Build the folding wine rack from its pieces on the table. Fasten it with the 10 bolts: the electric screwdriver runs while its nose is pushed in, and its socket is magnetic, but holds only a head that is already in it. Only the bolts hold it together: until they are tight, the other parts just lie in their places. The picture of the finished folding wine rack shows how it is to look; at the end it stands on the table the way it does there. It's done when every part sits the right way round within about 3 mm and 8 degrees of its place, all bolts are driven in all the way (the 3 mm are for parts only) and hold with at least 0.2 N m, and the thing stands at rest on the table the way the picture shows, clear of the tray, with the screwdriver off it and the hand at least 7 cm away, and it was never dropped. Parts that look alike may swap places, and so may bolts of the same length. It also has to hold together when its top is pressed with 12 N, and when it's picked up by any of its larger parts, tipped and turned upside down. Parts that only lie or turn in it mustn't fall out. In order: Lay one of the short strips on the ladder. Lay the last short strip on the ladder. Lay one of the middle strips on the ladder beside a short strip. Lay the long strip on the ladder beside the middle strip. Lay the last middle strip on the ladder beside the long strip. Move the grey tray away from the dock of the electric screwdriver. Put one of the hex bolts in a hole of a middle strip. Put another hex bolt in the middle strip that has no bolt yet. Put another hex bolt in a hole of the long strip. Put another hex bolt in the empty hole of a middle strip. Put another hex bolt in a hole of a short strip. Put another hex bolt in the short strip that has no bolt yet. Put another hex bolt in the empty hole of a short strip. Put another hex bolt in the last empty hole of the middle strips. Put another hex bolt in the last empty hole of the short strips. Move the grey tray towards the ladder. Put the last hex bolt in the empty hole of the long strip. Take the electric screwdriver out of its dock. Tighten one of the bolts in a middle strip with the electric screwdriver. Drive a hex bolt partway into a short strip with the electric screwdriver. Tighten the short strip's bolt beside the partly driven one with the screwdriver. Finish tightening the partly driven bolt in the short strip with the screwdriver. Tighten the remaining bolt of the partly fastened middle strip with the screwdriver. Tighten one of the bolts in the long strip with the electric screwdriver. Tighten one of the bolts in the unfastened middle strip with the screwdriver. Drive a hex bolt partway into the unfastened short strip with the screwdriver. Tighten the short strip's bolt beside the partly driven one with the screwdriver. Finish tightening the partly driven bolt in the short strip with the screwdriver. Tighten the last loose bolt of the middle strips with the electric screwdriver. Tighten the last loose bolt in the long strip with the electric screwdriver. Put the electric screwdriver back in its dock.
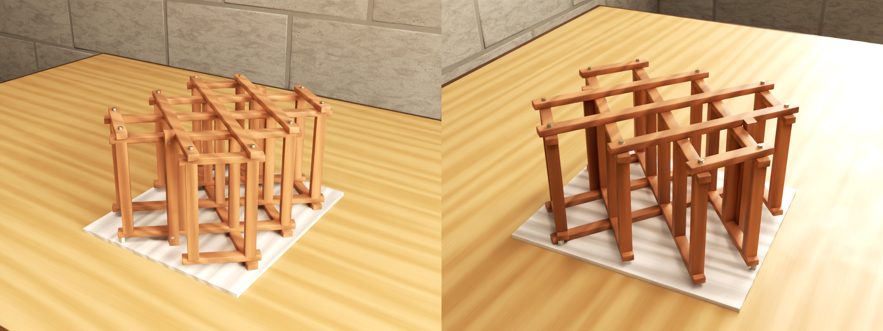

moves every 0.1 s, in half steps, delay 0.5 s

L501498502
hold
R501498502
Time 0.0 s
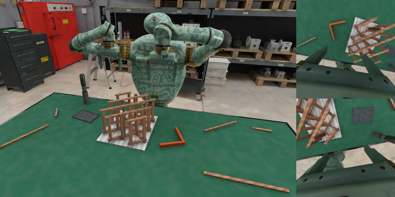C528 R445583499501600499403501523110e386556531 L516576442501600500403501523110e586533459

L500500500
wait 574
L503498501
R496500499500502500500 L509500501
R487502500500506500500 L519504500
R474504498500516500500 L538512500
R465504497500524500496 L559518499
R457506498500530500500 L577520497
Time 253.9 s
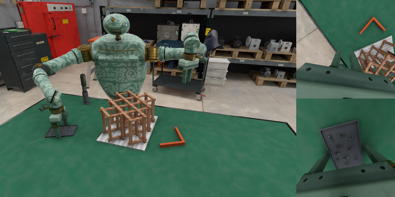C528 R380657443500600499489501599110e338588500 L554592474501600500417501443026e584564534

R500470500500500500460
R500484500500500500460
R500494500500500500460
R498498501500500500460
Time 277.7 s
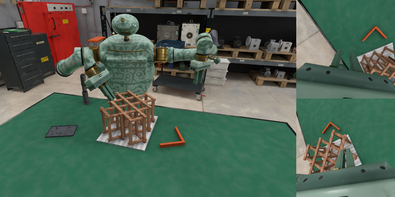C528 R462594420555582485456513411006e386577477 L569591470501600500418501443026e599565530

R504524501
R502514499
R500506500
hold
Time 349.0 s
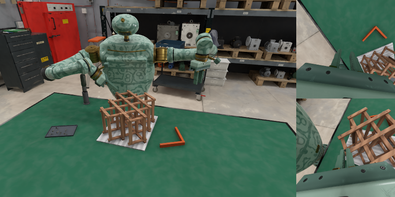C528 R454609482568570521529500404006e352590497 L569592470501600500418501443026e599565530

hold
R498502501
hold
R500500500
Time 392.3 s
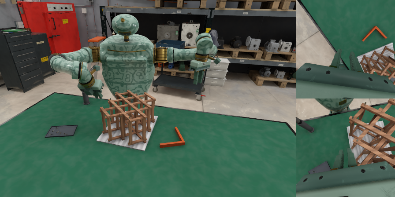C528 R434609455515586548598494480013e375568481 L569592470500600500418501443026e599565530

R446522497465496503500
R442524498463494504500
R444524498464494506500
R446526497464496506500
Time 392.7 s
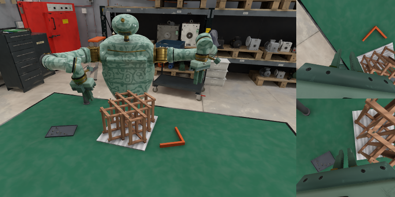C528 R420613454513597520598490486013e356570491 L569592470500600500418500443026e599565530

R446528495464496506500
R444530496464496506500
R443534494465496508500
R443538494465496508500
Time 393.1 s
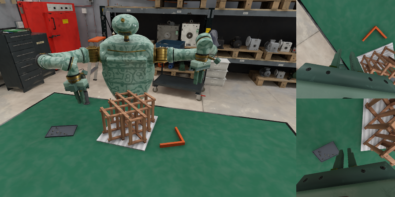C528 R408618454510599493599490492013e344573503 L569592470500600500418500443026e599565530

R444544489467496507500
R446552483469498508500
R451560479473498507500
R462566475479498505500
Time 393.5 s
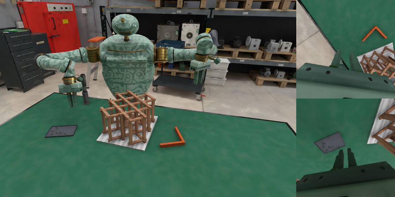C528 R396625452506594467600493498013e334577517 L569592470500600500418500443026e599565530

R474566473487500504500
R489558474494500502500
R497542480
R499528485
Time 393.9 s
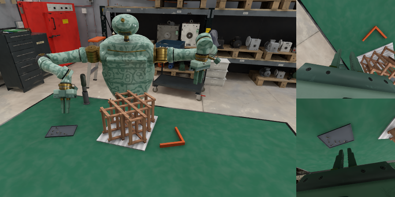C528 R384635449502584446600499501013e330581529 L569591470500600500418500443026e599565530

R499514492
hold
hold
hold
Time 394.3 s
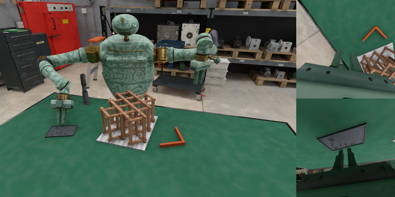C528 R379647444500579439600501502013e330585528 L569592470501600500418501443026e599565530

hold
hold
hold
hold
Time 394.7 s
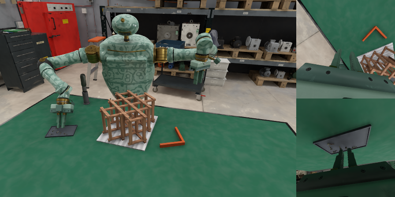C528 R379651442500579439600501502013e331586526 L569592470501600500418501443026e599565530

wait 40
R500500500500500500503
R501500497
R502500493500500500496
R502502487
R502504482
R503508484
R502510487
R499512492
R501510496
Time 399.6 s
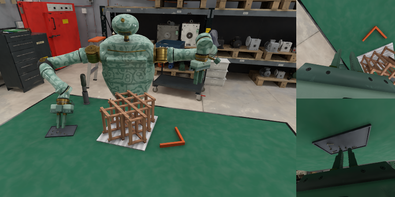C528 R380651441500580439600501502012e332587525 L569592470501600500418501443026e599565530

R501508497
R500506500
R499506503
hold
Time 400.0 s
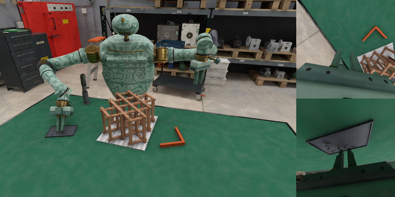C528 R380653437500580439600501502012e333589522 L569592470501600500418501443026e599565530

R498502501
hold
R500502500500500500488
hold
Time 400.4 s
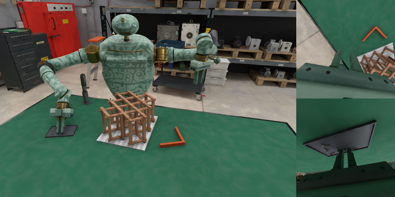C528 R380655437500580439600501502012e334589522 L569592470501600500418501443026e599565530

hold
hold
hold
hold
hold
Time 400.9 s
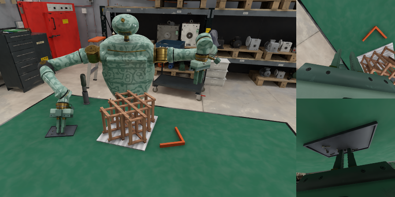C528 R380656437500579439600501502008e334590522 L569592470501600500418500443026e599565530

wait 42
R500498500
R500488500
R501468502
R503440503
R503418503
R501406502
R498398501e492460507
R497396503
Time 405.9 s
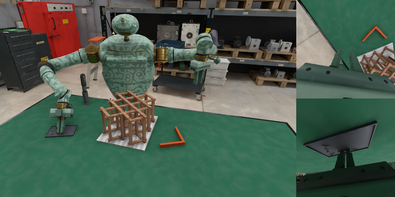C528 R380655437500579439600501502006e334589522 L569592470501600500418501443026e599565530

R497400503
R500404500
R501414497
R501432497
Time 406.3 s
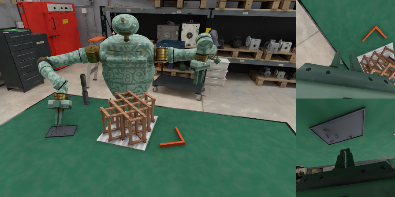C528 R380636437500579439600501502006e331581524 L569592470501600500418501443026e599565530

R499452498
R499470498
R500486500
R500494500
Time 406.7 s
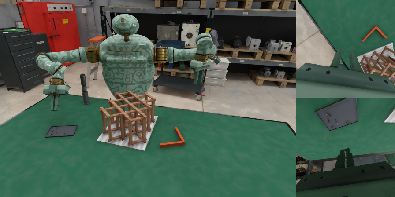C528 R380615438501579439600501502006e331576525 L569592470501600500418501443026e599565530

hold
hold
hold
hold
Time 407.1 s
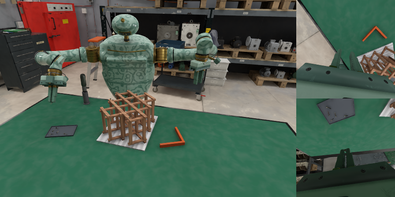C528 R380606437500580439600501502006e331574524 L569592470501600500418501443026e599565530

B500499503
B498496514
B496492531
B495488547
B494486558
B493483565
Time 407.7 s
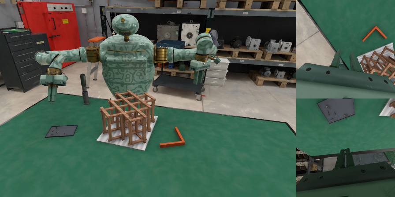C528 R380606437500579439600501502006e331574524 L569592470501600500418501443026e599565530

B493483566
B494483564
B494485557
B495489544
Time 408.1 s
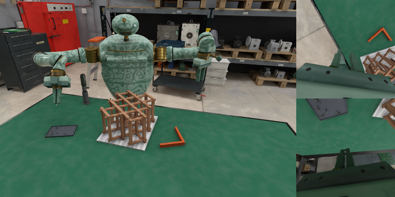C528 R392606431507579440599501513006e333574514 L576592484501600500424501435026e599565543

B497493529
hold
hold
hold
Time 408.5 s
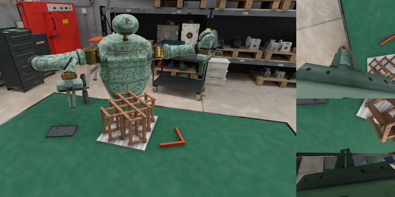C528 R414606422518579442595501531006e341574492 L585592509500600500438500422026e597565573

hold
hold
hold
hold
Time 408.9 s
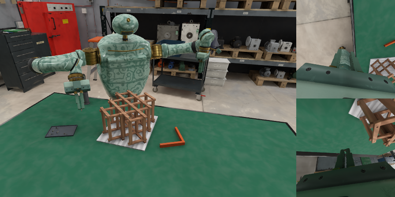C528 R423606420522579444593501538006e346574483 L587592519500600500444500417026e593565586

hold
hold
hold
hold
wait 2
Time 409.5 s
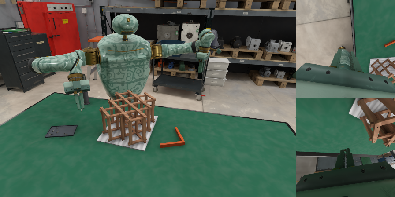C528 R423606420522579444593501538006e346574483 L587592519500600500444501417026e594565586

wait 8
R501498502
R507498508503500501500
R518498515506500500500
R532498525515502501500
R544498536524502502500
R553500545531504504500
R559500550533504504500
R563500550535504505500
R565498550535504505500
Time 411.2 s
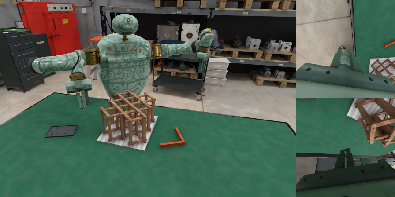C528 R425606422522581446593500538006e347574482 L587592519501600500444501417026e594565586

R563494550535504505500
R563490555536504507500
R559488556536504507500
R559488556536504507500
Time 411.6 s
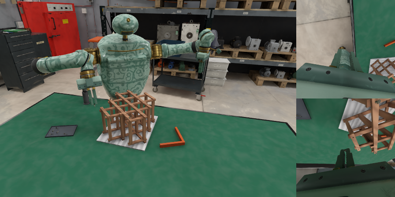C528 R437606432519592465594494534006e357572473 L587592519501600500444501417026e594565586

R560490554534504507500
R562494553534504507500
R564494552535506509500
R567494553535506509500
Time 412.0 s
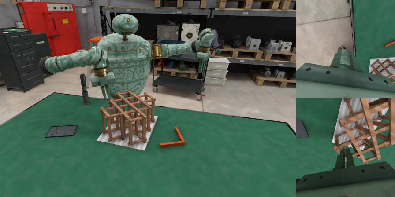C528 R451605443513599491595490529006e373569465 L587592519501600500444501417026e594565586

R567492553535504509500
R563490555535504509500
R562490551533504510500
R561492549533504510500
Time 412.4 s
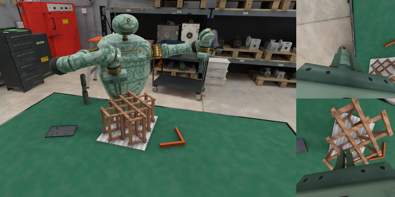C528 R466603456506598520597490522006e393567459 L587592519501600500444501417026e594565586

R560496547534504512500
R560500545532504513500
R557502544529502511500
R551508540524502509500
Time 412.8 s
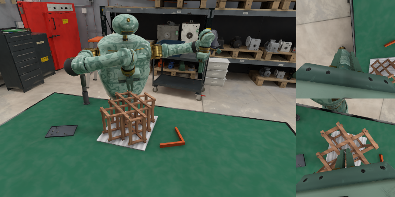C528 R478601466500591541598492517006e407567459 L587592519501600500444501417026e594565586

R537520530516502505500
R523528520509502503500
R508524510
R502516506
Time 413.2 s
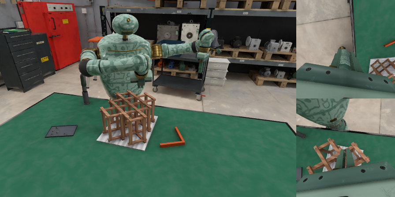C528 R491601476494578562599498513006e424569461 L587592519501600500444501417026e594565586

hold
R498502501500500500500
hold
hold
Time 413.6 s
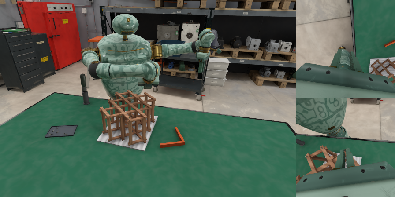C528 R499606481491570570599500512006e434574465 L587592519500600500444501417026e594565586

hold
hold
hold
hold
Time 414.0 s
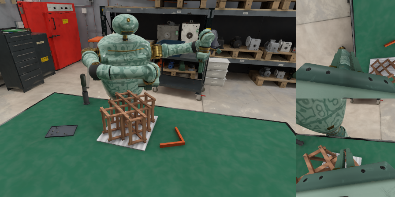C528 R499607481491571570599500512006e434575465 L587592519500600500444501417026e594565586

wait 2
R499504503
R499510503
R499510503
R498508501
R498508501
R498508501
R498508501
R497508503
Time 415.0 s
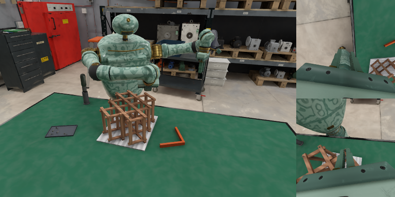C528 R498608482491571570599500512006e434576465 L587592519500600500444501417026e594565586

R497506503
R498504501
R500502500
R500502500
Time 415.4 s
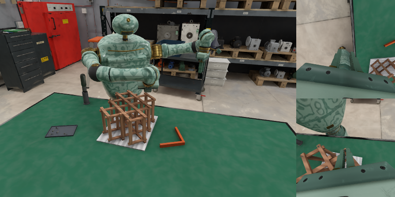C528 R498610482491571570599500512006e434577465 L587592519500600500444501417026e594565586

R500502500
hold
R501500502
hold
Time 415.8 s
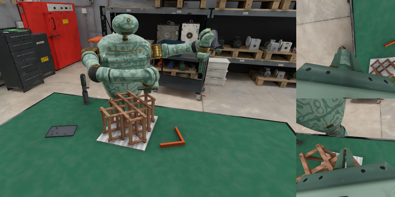C528 R498612482491571570599500512006e433578464 L587592519500600500444501417026e594565586

hold
R499498503
R498498501
hold
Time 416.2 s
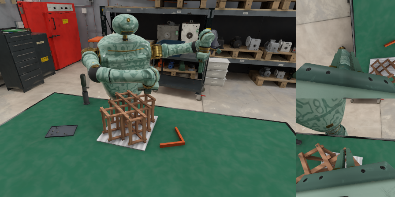C528 R498612482491571570599500512006e433578464 L587592519500600500444501417026e594565586

hold
R500498500
R500500500
R501500502
R499502503
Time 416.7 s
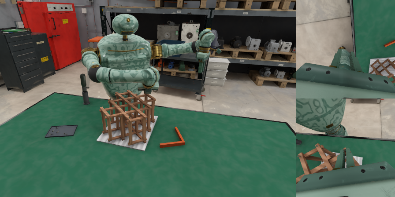C528 R498612482491571570599500512006e433578464 L587592519500600500444501417026e594565586

hold
hold
hold
hold
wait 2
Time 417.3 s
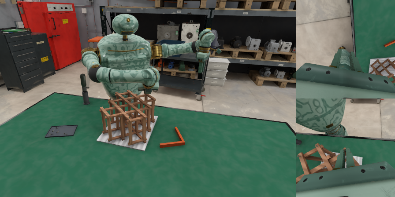C528 R498612482491571570599500512006e434578465 L587592519500600500444501417026e594565586

R500500500500500500514
R500500500500500500507
R499498503
R499498503
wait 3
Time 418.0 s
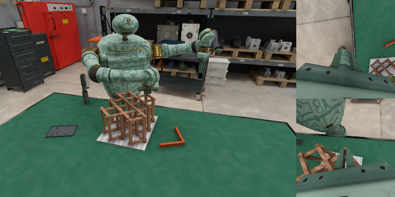C528 R498612482491571570599500512010e434578464 L587592519500600500444501417026e594565586

hold
hold
hold
hold
hold
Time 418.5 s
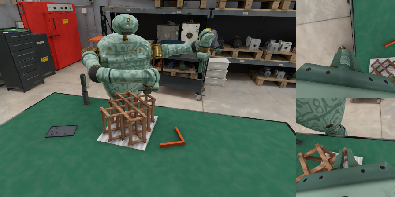C528 R498612482491571570599500512013e434578465 L587592519500600500444501417026e594565586

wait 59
R499494498
R501484496
R496468489
R489446479499504504500
R472440474499510509500
R453448480497518516500
R440460484497524522500
R435470488498526524500
R436480492498526524500
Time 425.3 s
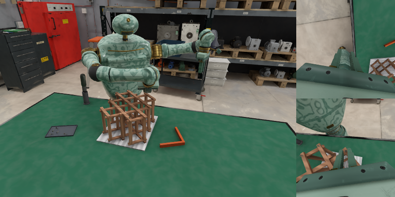C528 R498608480491571570599501512013e434573464 L587592519500600500444501417026e594565586

R438484491496526525500e441504488
R440486491496526527500
R444490489496526527500
R444492491498528526500
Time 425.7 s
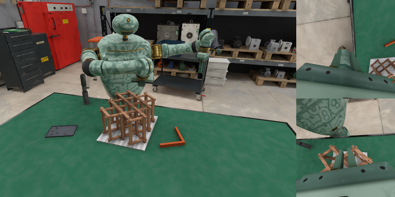C528 R489598476492571570599511500013e426569462 L587592519500600500444500417026e594565586

R446492491498528524500
R446494491496528525500
R450494489496526525500
R449494488498526524500e453484505
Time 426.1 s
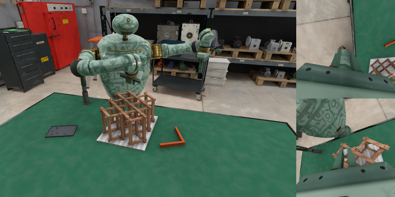C528 R475594473493572569592531477013e410569459 L587592519500600500444500417026e594565586

R447494486498528524500
R445496487498528524500
R447500486498526524500
R449502486498528524500e455478511
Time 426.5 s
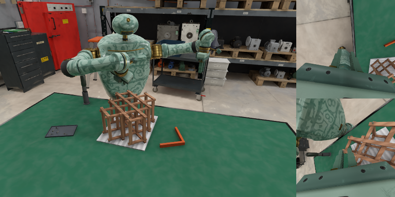C528 R465593471495573569581544460013e401569459 L587592519500600500444500417026e594565586

R451500487498528524500
R449500488498528524500
R448502484498528524500
R449502481498528524500e465478514
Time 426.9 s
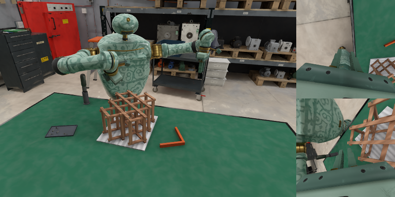C528 R454592468496573568562555444013e391566460 L587592519500600500444500417026e594564586

R449504479498528524500
R449504481498528524500
R451502481498528524500e474476517
R453504480498528524500
